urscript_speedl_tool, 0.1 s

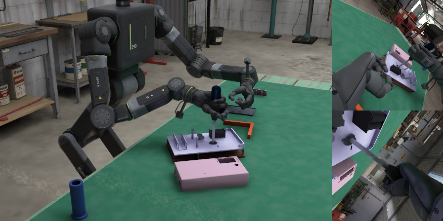R 188 546 1320, 27 12 -96, 95 15 29, 0, tips 17 48 122, 23 58 124, 5 51 124, -10 37 75, -23 36 72. L 271 585 1570, -82 28 -51, -56 -17 81, 2, tips 18 -34 106, 18 -60 108, 6 -43 74, -10 -40 66, -21 -39 59. Base. Camera 719, 0 37 93, 100 1 0

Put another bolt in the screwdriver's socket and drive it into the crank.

speedl(in_tool([-0.024, -0.007, -0.009, 0.00, 0.00, 0.00]), a=5) # right
rq_move(254) # right
set_thumb([0.000, 0.000, 0.000]) # right
set_index([0.000, 0.000, 0.000]) # right
set_middle([0.000, 0.000, 0.000]) # right
set_ring([0.000, 0.000, 0.000]) # right
set_little([0.000, 0.000, 0.000]) # right
speedl(in_tool([-0.001, 0.003, -0.003, 0.00, 0.00, 0.00]), a=5) # left
rq_move(247) # left
set_thumb([0.000, 0.000, 0.000]) # left
set_index([0.000, 0.000, 0.000]) # left
set_middle([0.000, 0.000, 0.000]) # left
set_ring([0.000, 0.000, 0.000]) # left
set_little([0.000, 0.000, 0.000]) # left
set_base([0.000, 0.000, 0.00])
